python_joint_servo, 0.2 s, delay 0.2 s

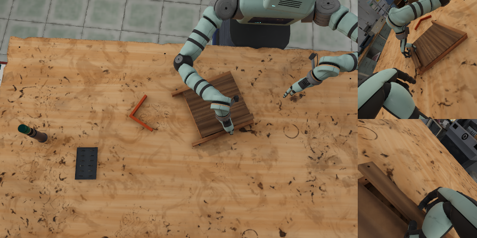R joints 78 52 -32 88 100 -104 53, 653 -180 44, -22 3 -98, 90 39 -19, 13, tips 14 22 90, 14 56 91, 5 38 53. L joints 119 71 -69 114 127 -82 42, 513 91 173, -8 11 -99, -57 81 14, 61, tips 13 11 103, 13 -89 104, 5 -36 62. Torso joints 79. Base. Camera 1000 -395 1466, -25 -1 -97, -5 100 1
right.servo_j([1.369, 0.906, -0.561, 1.543, 1.743, -1.811, 0.933])
right.gripper.move(0.013)
right.move_thumb(0.014, 0.022, 0.090)
right.move_index(0.014, 0.056, 0.091)
right.move_middle(0.005, 0.038, 0.053)
left.servo_j([2.078, 1.240, -1.208, 1.994, 2.210, -1.439, 0.731])
left.gripper.move(0.061)
left.move_thumb(0.013, 0.011, 0.103)
left.move_index(0.013, -0.089, 0.104)
left.move_middle(0.005, -0.036, 0.062)
torso.move(0.079)
base.move(0.000, 0.000, 0.000)

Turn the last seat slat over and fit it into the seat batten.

right.servo_j([1.353, 0.902, -0.555, 1.540, 1.744, -1.801, 0.890])
right.gripper.move(0.000)
right.move_thumb(0.014, 0.032, 0.087)
right.move_index(0.016, 0.046, 0.086)
left.gripper.move(0.060)
left.move_thumb(0.013, 0.010, 0.103)
left.move_index(0.013, -0.089, 0.103)
left.move_middle(0.005, -0.037, 0.062)
